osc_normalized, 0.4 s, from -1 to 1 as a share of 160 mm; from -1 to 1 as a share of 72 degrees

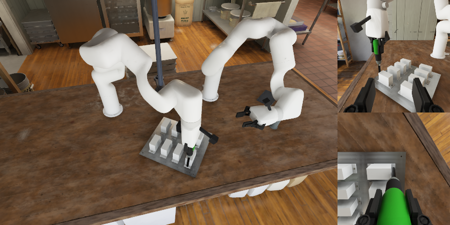R 554 24 951, 6 7 -100, 79 -61 0, 34. L 480 306 969, 0 -100 0, -100 0 0, 55. Camera 989 -172 1624, -68 16 -71, 22 98 0

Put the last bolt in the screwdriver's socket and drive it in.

[-0.003, 0.002, 0.000, 0.000, 0.000, 0.000, 1.00, 0.000, 0.000, 0.000, 0.000, 0.000, 0.000, -0.24]
